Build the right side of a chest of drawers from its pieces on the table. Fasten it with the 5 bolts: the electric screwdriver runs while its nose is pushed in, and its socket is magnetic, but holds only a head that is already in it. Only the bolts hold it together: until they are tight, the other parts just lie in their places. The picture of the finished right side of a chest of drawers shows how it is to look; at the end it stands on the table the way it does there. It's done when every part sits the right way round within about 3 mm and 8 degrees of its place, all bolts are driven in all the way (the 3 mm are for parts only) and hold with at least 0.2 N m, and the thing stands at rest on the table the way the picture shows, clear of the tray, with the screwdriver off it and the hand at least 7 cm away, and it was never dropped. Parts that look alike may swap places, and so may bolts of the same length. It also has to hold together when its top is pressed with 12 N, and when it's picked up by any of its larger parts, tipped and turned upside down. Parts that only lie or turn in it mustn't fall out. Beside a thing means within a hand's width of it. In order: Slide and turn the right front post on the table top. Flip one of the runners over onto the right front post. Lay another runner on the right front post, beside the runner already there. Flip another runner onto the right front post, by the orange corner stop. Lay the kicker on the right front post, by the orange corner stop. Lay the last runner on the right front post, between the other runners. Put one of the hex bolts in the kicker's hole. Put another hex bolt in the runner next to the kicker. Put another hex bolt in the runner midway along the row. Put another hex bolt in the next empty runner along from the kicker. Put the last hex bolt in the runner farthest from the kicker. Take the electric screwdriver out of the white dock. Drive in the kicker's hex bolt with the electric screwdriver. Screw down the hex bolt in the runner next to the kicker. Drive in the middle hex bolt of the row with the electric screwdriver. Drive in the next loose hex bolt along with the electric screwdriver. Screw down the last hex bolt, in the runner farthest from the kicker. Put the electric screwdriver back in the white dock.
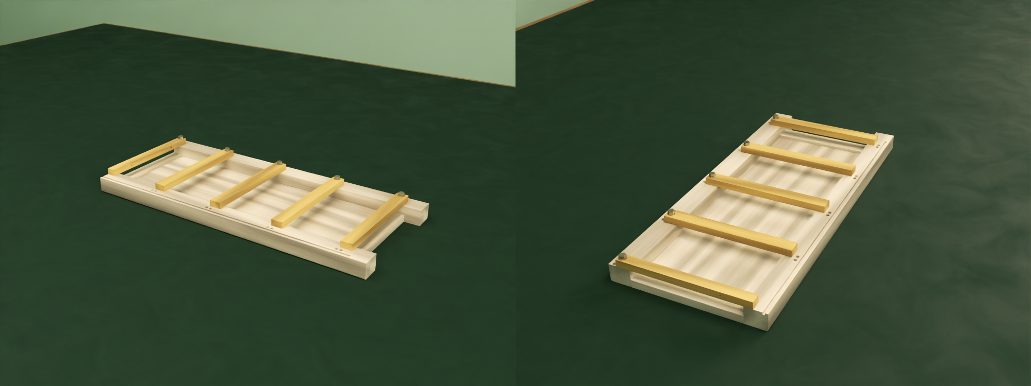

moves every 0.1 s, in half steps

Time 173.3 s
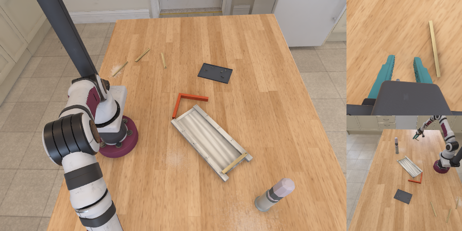C555 R500672220541586469417522449034

R464510440470472522500
R472510452476476520500
R478514466486486512500
R484514478
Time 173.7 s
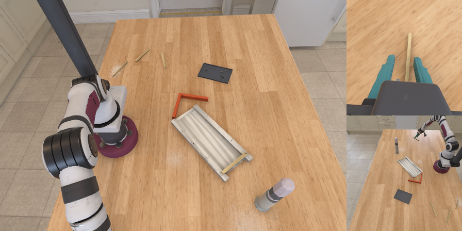C555 R493675209536585462425502434034

R492508490
R498502496498500500500
hold
hold
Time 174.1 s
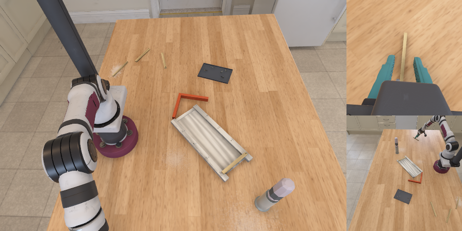C555 R492676208536585461425502434034

hold
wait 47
R502502500500500500485
R506510496
R508520494500502500500
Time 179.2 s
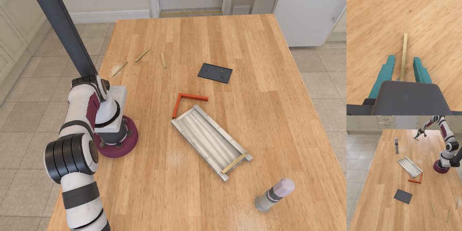C555 R493677207536585461425502434025

R506524496
R502522498
R500514500
hold
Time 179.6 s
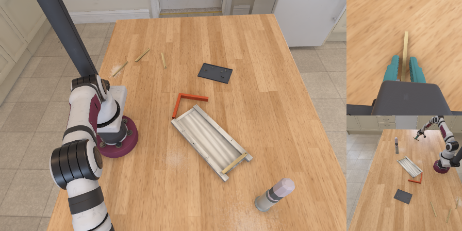C555 R493681207536585461424502434019

R500500500
R500498500500500500481
hold
R500500500
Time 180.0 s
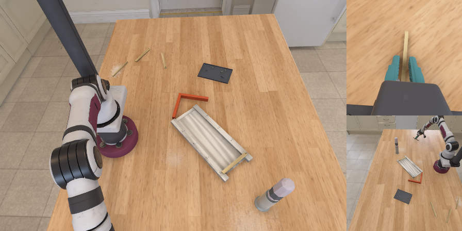C555 R493681207536585461424502434009

hold
hold
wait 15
R500490500
R500470502
